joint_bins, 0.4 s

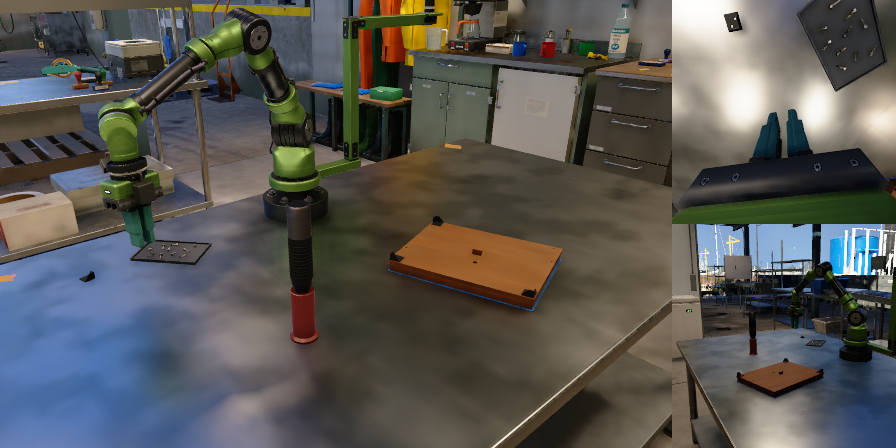R joints 54 35 -30 91 3 71 -128, 128 -442 104, 5 2 -100, -29 96 0, 14. Camera 1079 -730 534, -71 57 -40, 63 78 -2

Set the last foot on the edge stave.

141 171 80 85 157 163 66 37
